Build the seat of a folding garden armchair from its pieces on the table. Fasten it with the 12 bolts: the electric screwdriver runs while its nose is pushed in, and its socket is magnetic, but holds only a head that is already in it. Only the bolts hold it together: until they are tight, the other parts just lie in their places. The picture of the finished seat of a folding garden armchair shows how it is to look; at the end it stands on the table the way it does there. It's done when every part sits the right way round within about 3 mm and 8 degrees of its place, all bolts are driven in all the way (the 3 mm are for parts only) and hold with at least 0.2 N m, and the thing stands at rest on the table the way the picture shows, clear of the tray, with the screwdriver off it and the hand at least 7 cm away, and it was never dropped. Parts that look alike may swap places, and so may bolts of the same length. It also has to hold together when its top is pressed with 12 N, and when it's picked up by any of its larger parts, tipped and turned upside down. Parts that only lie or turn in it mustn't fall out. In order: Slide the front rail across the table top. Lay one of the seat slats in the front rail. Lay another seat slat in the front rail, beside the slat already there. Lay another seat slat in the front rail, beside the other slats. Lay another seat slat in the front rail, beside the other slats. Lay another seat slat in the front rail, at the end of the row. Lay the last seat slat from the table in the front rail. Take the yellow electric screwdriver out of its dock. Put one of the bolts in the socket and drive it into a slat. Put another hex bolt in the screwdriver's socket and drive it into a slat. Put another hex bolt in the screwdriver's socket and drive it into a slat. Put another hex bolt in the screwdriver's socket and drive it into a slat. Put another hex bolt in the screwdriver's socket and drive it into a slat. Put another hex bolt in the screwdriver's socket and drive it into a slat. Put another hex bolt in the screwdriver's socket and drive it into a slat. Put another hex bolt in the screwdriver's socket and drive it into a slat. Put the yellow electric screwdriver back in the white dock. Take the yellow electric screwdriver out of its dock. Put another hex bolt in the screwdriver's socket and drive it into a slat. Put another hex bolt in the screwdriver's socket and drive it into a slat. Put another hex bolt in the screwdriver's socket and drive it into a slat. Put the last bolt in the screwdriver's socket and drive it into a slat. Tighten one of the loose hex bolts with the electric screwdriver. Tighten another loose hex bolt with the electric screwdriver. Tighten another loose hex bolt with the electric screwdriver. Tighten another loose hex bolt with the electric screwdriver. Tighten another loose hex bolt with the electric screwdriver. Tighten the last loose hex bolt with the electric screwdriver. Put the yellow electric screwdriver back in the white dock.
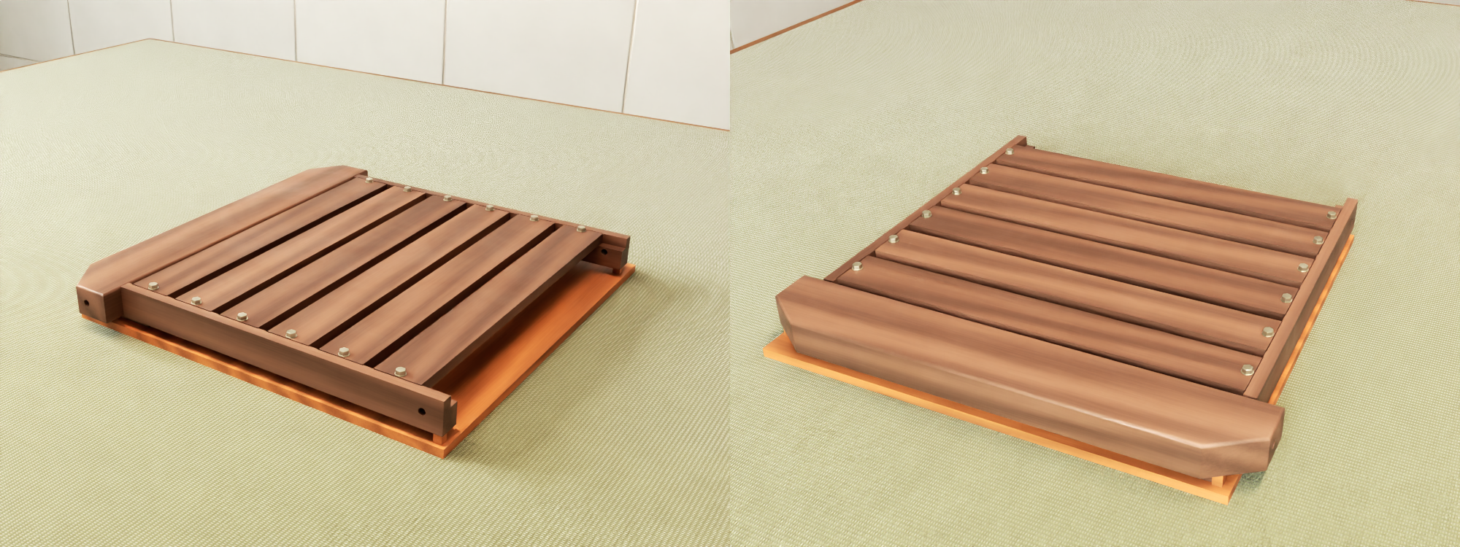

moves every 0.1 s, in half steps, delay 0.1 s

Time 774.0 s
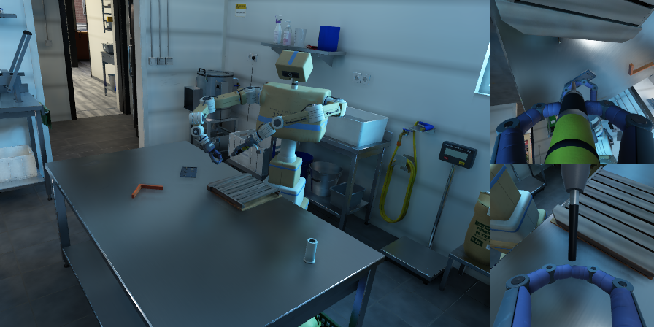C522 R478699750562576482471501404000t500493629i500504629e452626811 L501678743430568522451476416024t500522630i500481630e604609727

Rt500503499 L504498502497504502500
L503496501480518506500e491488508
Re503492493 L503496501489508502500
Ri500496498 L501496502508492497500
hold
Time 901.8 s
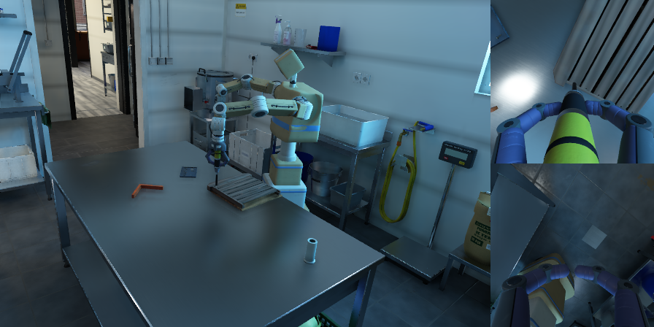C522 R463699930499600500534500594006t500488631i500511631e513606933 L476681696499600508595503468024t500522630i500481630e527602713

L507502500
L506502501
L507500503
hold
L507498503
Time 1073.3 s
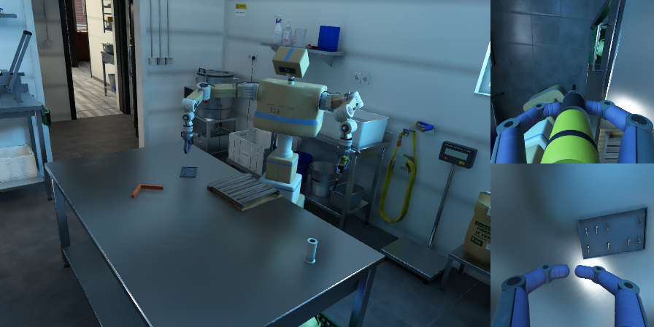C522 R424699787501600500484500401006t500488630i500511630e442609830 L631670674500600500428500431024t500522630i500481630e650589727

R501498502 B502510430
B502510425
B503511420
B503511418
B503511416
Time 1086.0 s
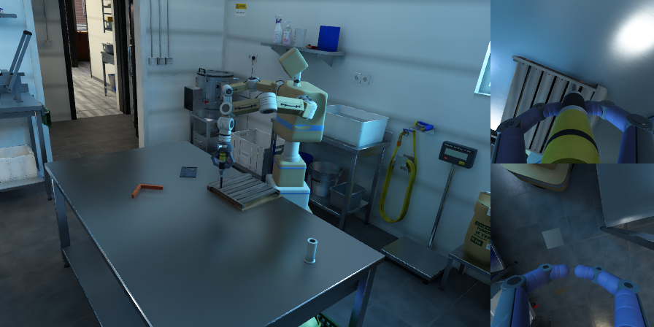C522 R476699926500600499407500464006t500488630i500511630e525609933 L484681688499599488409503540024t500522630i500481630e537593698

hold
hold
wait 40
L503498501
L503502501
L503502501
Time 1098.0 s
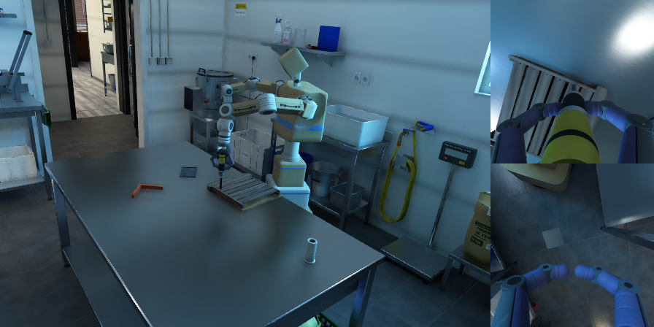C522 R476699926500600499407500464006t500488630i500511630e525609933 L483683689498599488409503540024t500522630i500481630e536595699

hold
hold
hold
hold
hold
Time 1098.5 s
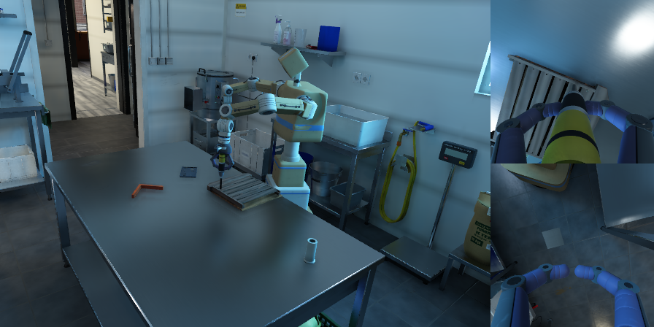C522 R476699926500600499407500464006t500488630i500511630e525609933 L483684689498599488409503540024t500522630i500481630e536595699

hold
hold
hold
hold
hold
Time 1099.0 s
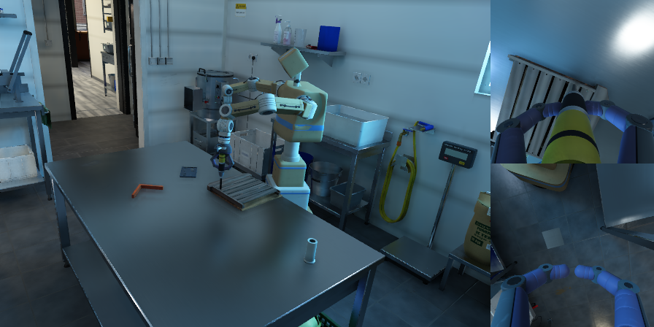C522 R476699926500600499407500464006t500488630i500511630e525609933 L483684689498599488409503540024t500522630i500481630e536595699

hold
L503504498
hold
hold
hold
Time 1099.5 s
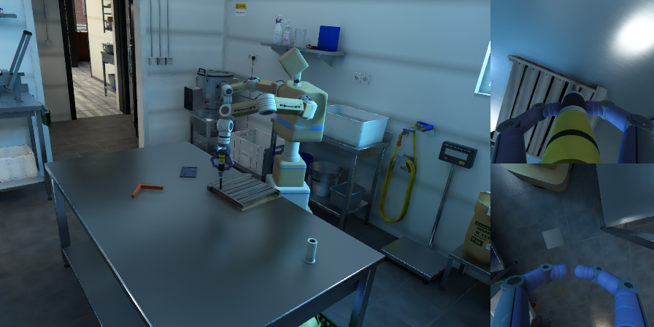C522 R476699926500600499407500464006t500488630i500511630e525609933 L483684689498599488409503540024t500522630i500481630e536595699

hold
hold
hold
hold
hold
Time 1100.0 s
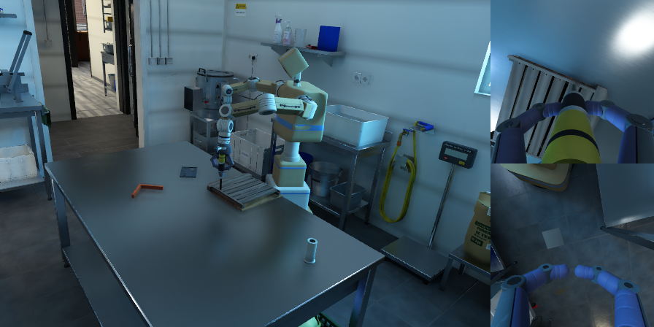C522 R476699926500600499407500464006t500488630i500511630e525609933 L483684689499599488409503540024t500522630i500481630e536595699

hold
hold
hold
hold
hold
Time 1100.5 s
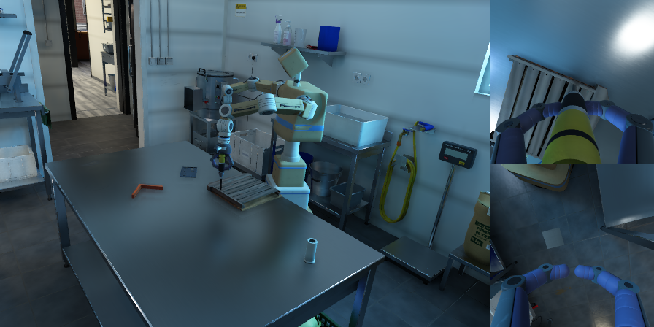C522 R476699926500600499407500464006t500488630i500511630e525609933 L483684689499599488409503540024t500522630i500481630e536595699

hold
hold
hold
hold
hold
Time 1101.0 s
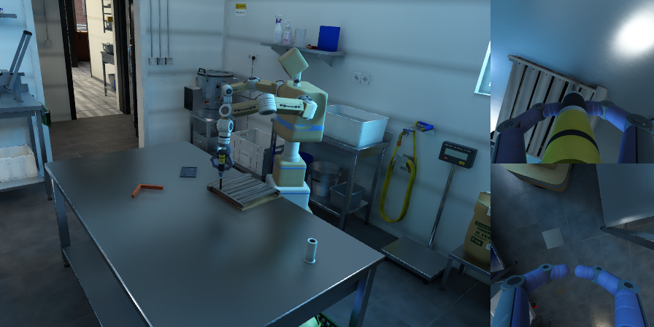C522 R476699926500600499407500464006t500488630i500511630e525609933 L483684689499599488409503540024t500522630i500481630e536595699

hold
hold
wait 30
L504506500
L504512500
L504516500
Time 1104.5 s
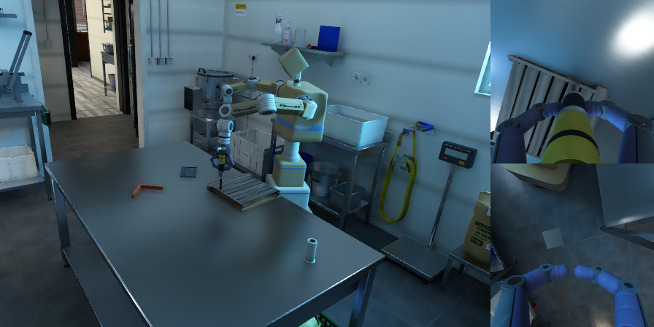C522 R476699926500600499407500464006t500488630i500511630e525609933 L483684689498599488409503540024t500522630i500481630e536595699

L506516498
L506516498i500529481
L505518497t500481489
L505520497
Li500529482
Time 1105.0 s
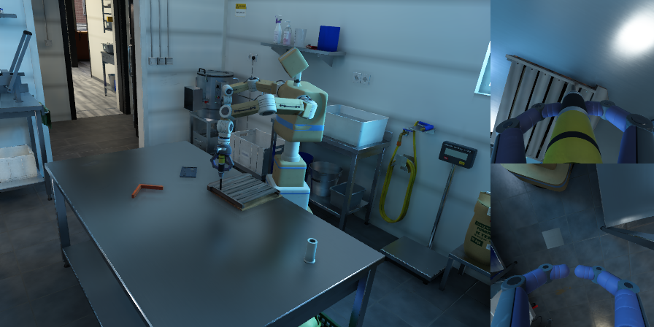C522 R476699926500600499407500464006t500488630i500511630e525609932 L483685689498599488408503540024t500522629i500480628e535596699

hold
hold
hold
hold
L506518498
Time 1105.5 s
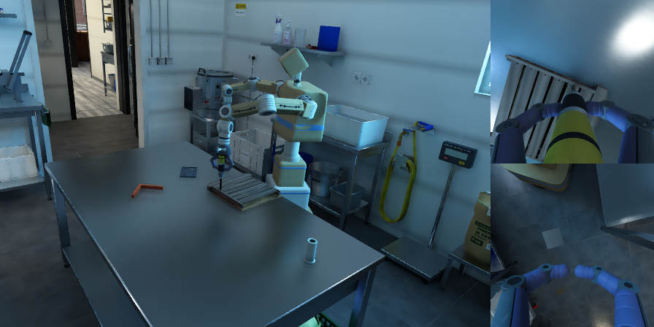C522 R476699926500600499407500464006t500488630i500511630e525609932 L483685689498599488408503540025t500522628i500481628e535596699

hold
Li500529483
hold
L506518498
hold
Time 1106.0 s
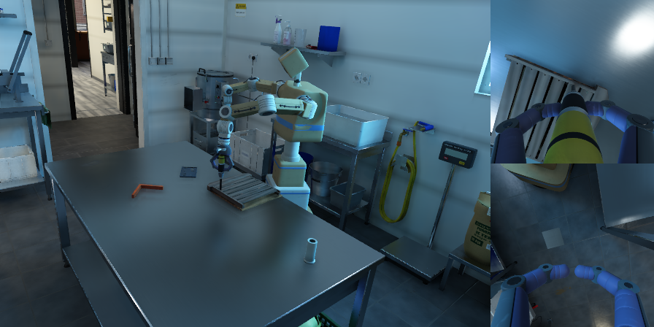C522 R476699926500600499407500464006t500488630i500511630e525609932 L483686689498599488408503540025t500522628i500480628e535597699

hold
L506518498
hold
hold
L506518498
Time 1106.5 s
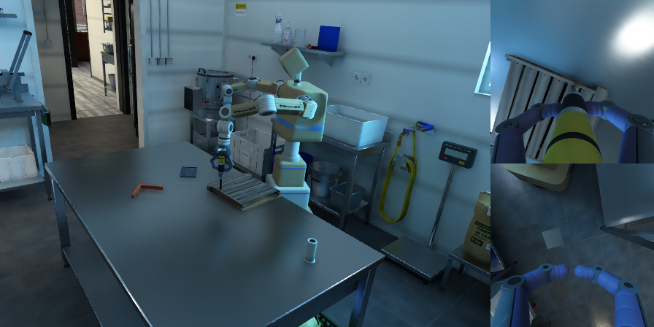C522 R476699926500600499407500464006t500488630i500511630e525609932 L483686689498599488408503540025t500522628i500480628e535597699

hold
hold
hold
hold
Le498530497
hold
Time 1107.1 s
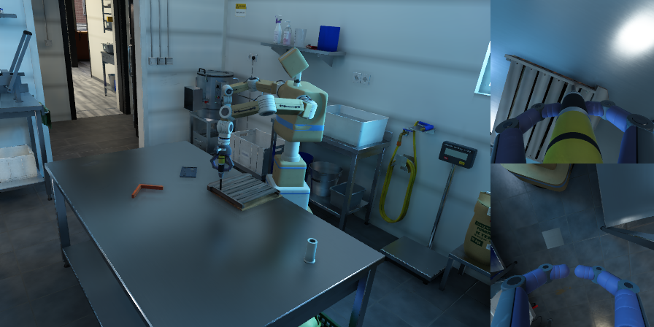C522 R476699926500600499407500464006t500488630i500511630e525609932 L483686689498599488408503540025t500522628i500480628e535597699

hold
hold
hold
hold
hold
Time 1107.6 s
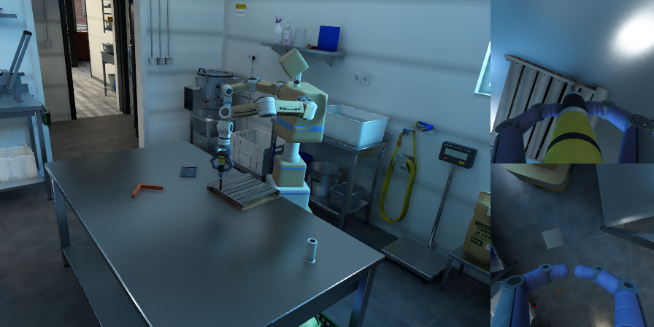C522 R476699926500600499407500464006t500488630i500511630e525610933 L483686689498599488408503540025t500522628i500480628e536599698

hold
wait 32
L506514498500498500500
L506508498500494500500
L506500498500490500500
L504494500501492502500
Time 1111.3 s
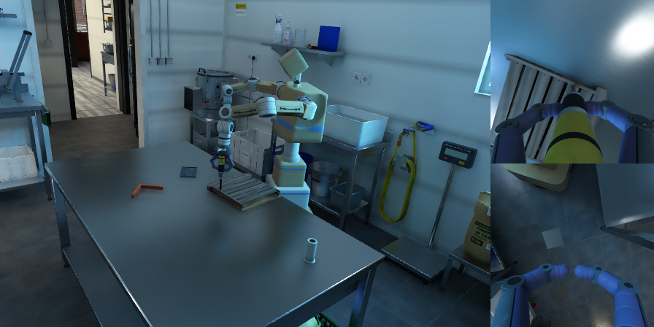C522 R476699926500600499407500464006t500488630i500511630e525610933 L483686689498599488408502539025t500522629i500480628e536599698

L504492500i500529482
L504494500500502500500
L504496500500500500500
L504496500501494502500i500529481
L504494500t500480488
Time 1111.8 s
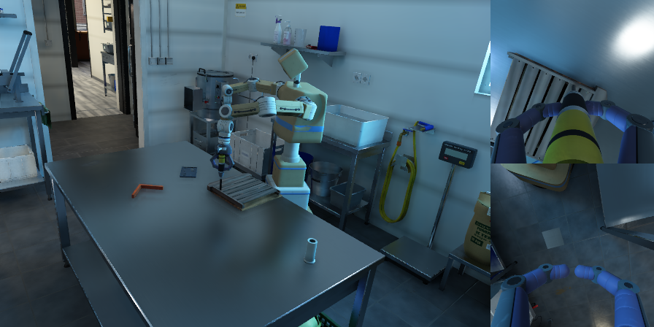C522 R476699926500600499407500464006t500488630i500511630e525610933 L483684689498599488407502536024t500522629i500481629e536598697

L504492500500502500500
L504490502500506500500
L505486504498502501500i500529480
L506484506498498501500
L507486507
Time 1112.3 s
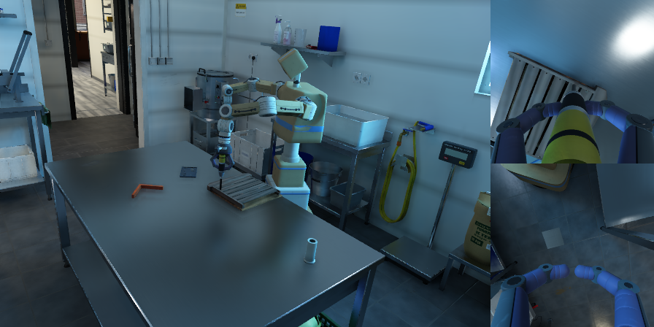C522 R476699926500600499407500464006t500488630i500511630e526610933 L483683689498599488406502535024t500522630i500481630e537597697

L507490507
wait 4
Li500529479
hold
hold
hold
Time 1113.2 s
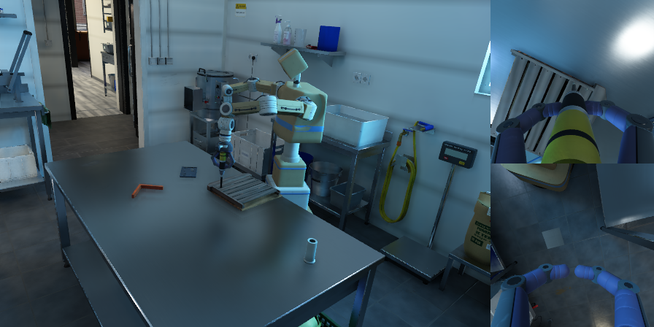C522 R476699926500600499407500464006t500488630i500511630e525610933 L484682690498599488406502535024t500522630i500481630e537596696

Lt500481488
hold
hold
hold
hold
hold
hold
hold
hold
hold
hold
hold
hold
hold
hold
hold
hold
hold
Lt500481489
hold
hold
hold
hold
hold
hold
hold
hold
hold
hold
hold
hold
hold
hold
hold
hold
hold
hold
Li500529478
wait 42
L503494501501494502500
L503488501503476501500i500530477
L503482501503458501500e483494522
L502478499503444501500
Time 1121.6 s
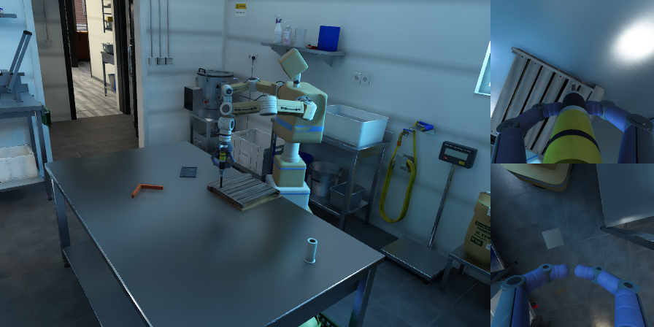C522 R476699926500600499407500464006t500488630i500511630e525610933 L484681690498599488405501531024t500522630i500481630e537596697

L502474499503438501500t500481489e480492532
L503476501502436499500
L503474501500436500500e477494538
L506476501500434500500e478492540
L504474500499434498500
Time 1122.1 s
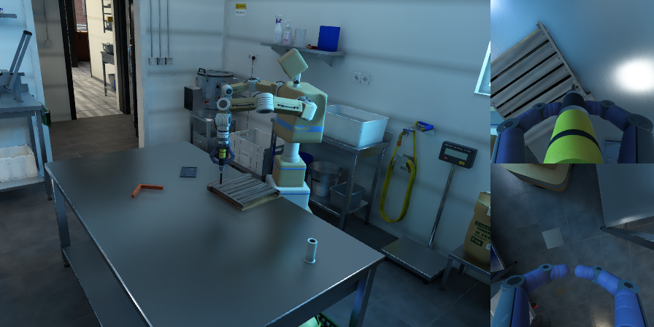C522 R476699926500600499407500464006t500488630i500511630e526610933 L483676690504600491404501474024t500522630i500481630e533594703

L503474498499434498500e471510552
L506476498499440498500
L506480498497450499500
L506484501497464499500
L508492502497482499500
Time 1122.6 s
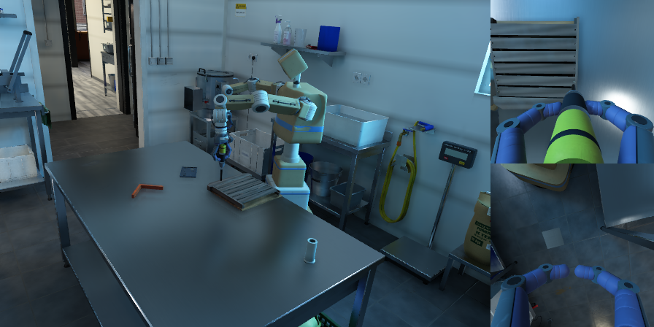C522 R476699926500600499407500464006t500488630i500511630e526610933 L483670689509599494432502427024t500522630i500481630e528595714

L508496502500494500500
hold
hold
hold
B500500502
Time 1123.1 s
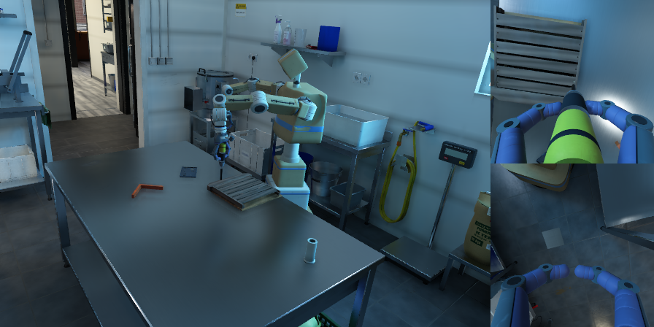C522 R476699926500600499407500464006t500488630i500511630e526610933 L483670690510599494439502421024t500522630i500481630e527597716

B500499507
B500498515
B499496525
B499495533
B499494541
